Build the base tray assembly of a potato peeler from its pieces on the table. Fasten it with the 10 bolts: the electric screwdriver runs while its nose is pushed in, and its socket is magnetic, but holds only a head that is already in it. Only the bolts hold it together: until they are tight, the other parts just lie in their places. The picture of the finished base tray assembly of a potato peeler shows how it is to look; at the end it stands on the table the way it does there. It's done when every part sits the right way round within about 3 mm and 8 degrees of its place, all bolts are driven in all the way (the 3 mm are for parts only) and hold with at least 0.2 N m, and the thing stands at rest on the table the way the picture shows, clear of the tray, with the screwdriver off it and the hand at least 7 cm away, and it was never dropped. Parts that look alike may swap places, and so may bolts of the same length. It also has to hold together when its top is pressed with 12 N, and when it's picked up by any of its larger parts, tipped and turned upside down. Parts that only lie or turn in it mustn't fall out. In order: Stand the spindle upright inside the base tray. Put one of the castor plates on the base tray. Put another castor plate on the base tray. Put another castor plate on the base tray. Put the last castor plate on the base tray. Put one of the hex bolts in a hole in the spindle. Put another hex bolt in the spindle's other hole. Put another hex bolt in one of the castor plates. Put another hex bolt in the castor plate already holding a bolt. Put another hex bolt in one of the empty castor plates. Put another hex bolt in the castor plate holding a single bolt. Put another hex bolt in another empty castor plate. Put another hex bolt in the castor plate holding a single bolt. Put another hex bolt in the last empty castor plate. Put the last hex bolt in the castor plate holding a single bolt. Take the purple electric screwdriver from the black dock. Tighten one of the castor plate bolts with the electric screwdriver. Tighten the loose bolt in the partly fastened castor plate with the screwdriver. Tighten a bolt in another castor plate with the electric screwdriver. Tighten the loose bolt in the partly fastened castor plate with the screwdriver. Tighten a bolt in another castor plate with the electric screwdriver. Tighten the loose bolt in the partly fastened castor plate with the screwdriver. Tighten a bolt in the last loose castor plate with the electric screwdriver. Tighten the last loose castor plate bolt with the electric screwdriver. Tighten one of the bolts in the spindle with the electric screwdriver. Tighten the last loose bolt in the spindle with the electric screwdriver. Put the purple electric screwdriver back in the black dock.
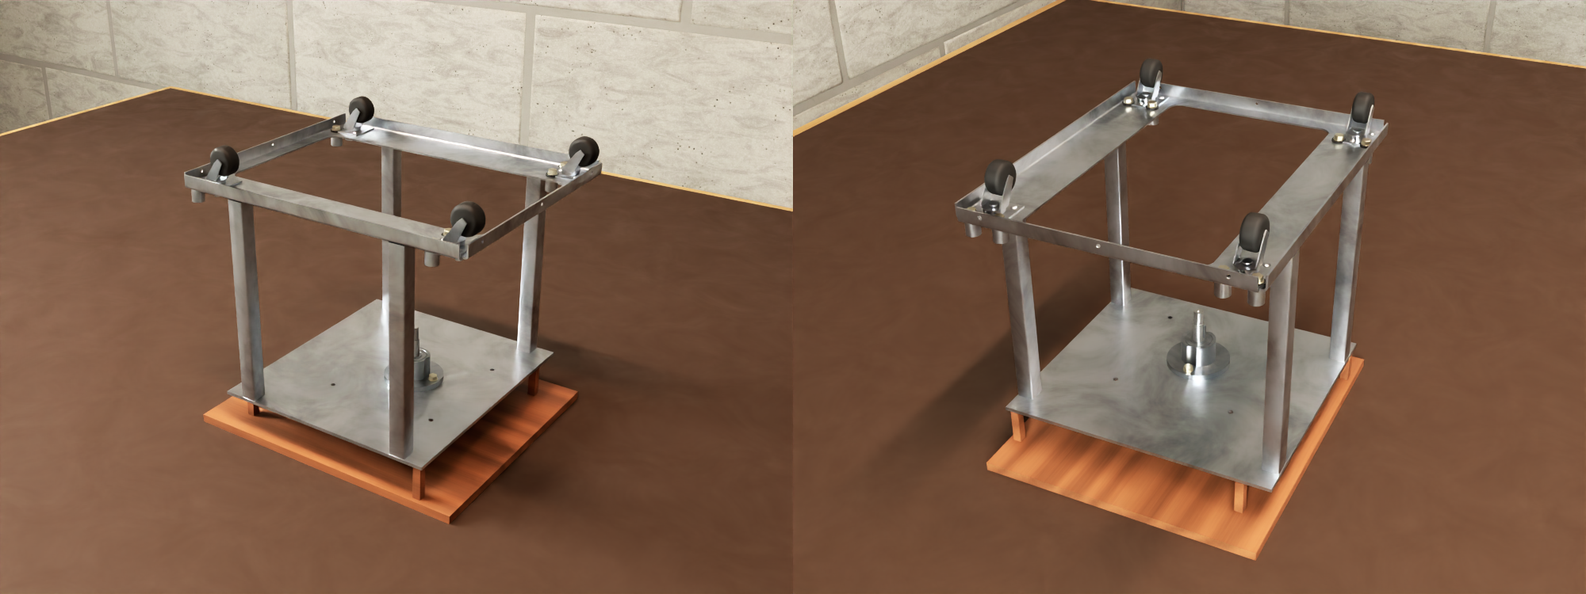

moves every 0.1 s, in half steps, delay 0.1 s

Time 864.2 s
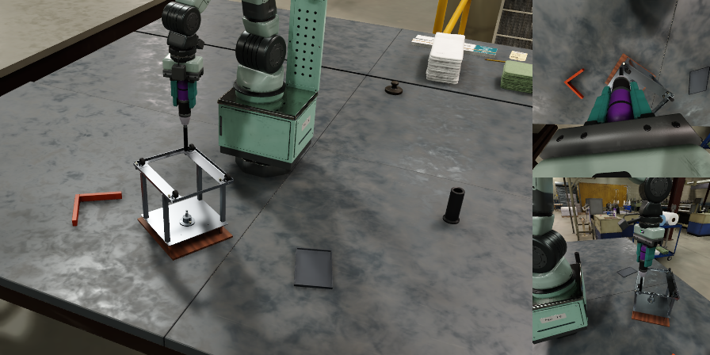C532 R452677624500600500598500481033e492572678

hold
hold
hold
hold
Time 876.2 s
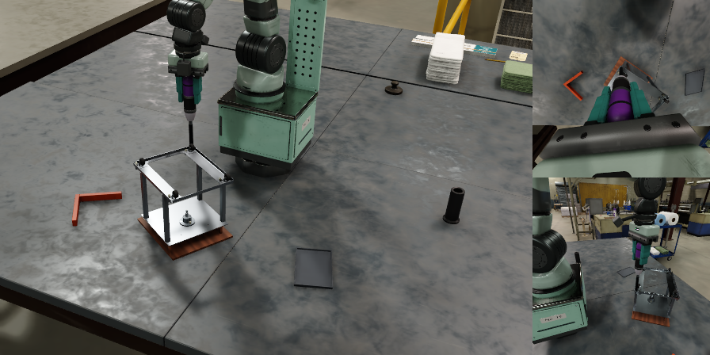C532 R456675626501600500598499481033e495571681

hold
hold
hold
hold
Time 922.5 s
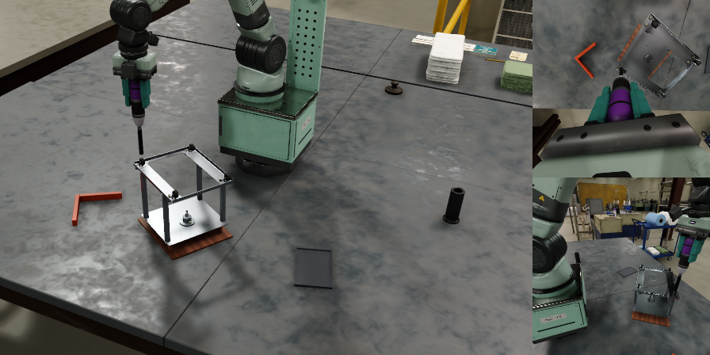C532 R426669603500600500598500481033e477580660

R503510508
R502510503
R500510500
R500510500
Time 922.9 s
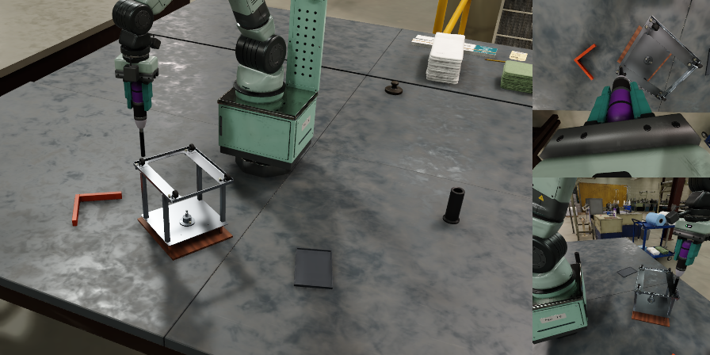C532 R426672605500600500598500481033e477580660

R500508500
R500504500
R500502500
R500502500
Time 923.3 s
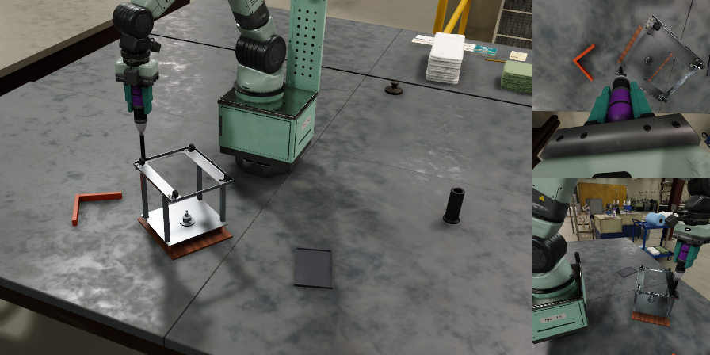C532 R426673605500600500598500481033e476580659

R502502499
R502502499
hold
R500500500
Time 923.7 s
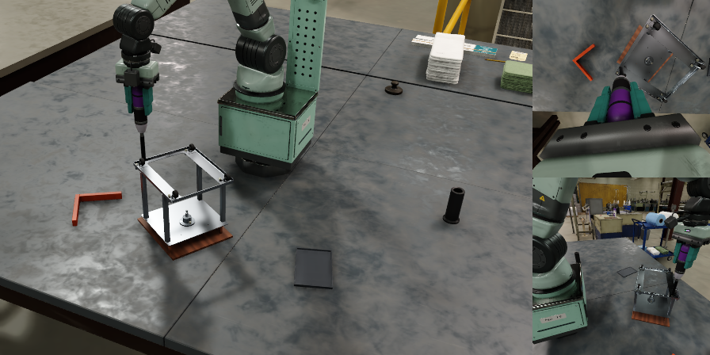C532 R427674605500600500598500481033e476580659

hold
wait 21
R498500501
R498502501
R500504500
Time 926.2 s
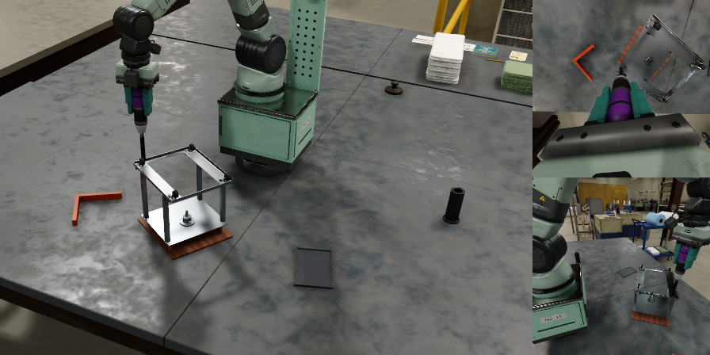C532 R426675605500600500598500481033e476581659

R500506500
R500508500
hold
hold
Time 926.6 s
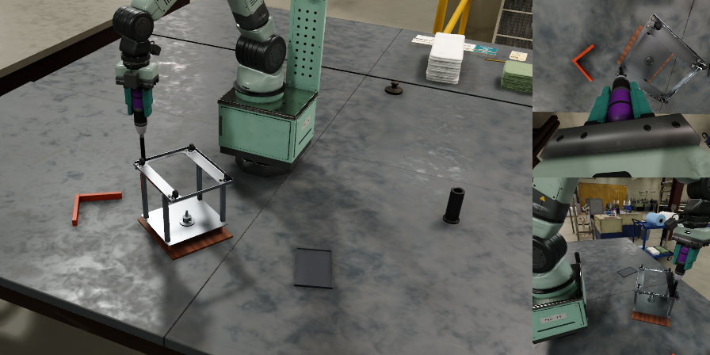C532 R426675605500600500598500481033e476581659

hold
hold
hold
hold
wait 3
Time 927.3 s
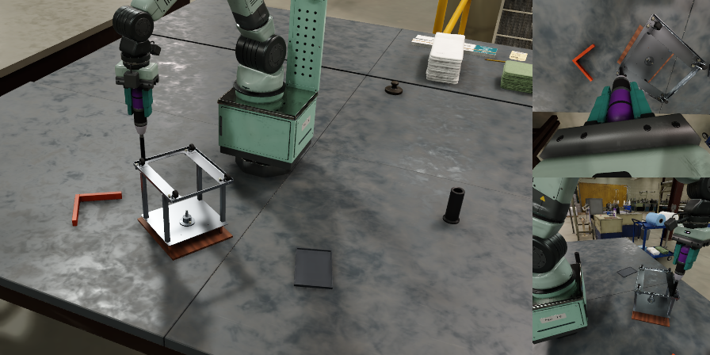C532 R426675605500600500598500481033e476581659

hold
R500502500
hold
R500500500
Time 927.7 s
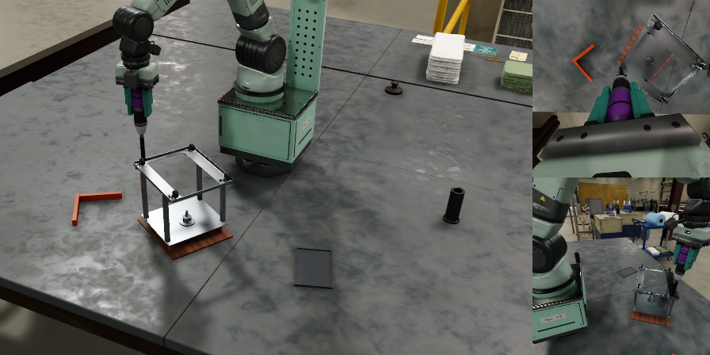C532 R426675605500600500598500481033e476581659

hold
R500500500
hold
R498498501
